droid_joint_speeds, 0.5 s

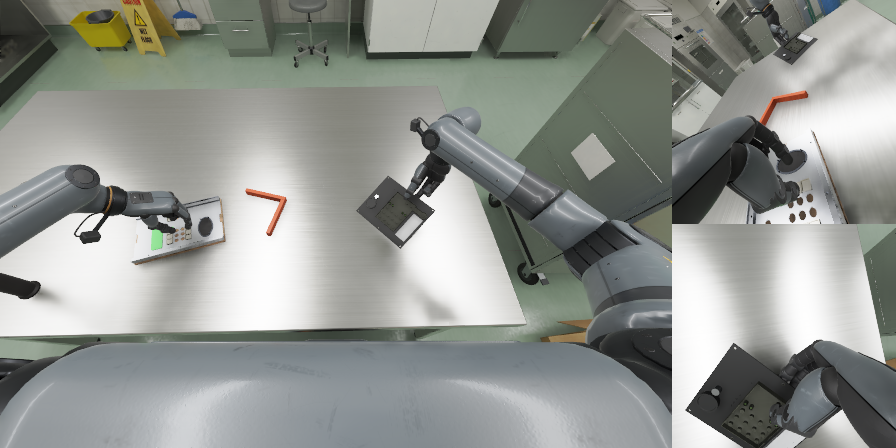R joints 37 48 -43 89 67 -89 84, 549 -212 65, -48 52 -71, 48 -52 -71, 22, tips 17 29 123, 25 67 124, 6 68 124, -13 41 66. L joints -6 81 -13 103 111 -51 -62, 447 415 70, 0 0 -100, -52 86 0, 11, tips 17 -27 124, 25 -66 125, 6 -44 75, -13 -40 66. Torso joints 670. Base. Head 0 60. Camera 117 0 648, 50 0 -87, 0 -100 0

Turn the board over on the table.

[0.00, 0.04, 0.07, 0.13, 0.07, -0.10, 0.07, 0.89, 0.000, 0.007, -0.001, 0.000, -0.004, 0.000, 0.000, -0.003, 0.000, 0.000, 0.000, -0.008, 0.00, 0.00, 0.00, 0.00, 0.00, 0.00, 0.00, 0.89, 0.000, 0.000, 0.000, 0.000, 0.000, 0.000, 0.000, 0.000, 0.000, 0.000, 0.000, 0.000, 0.000, 0.000, 0.000, 0.000, 0.00, 0.00]
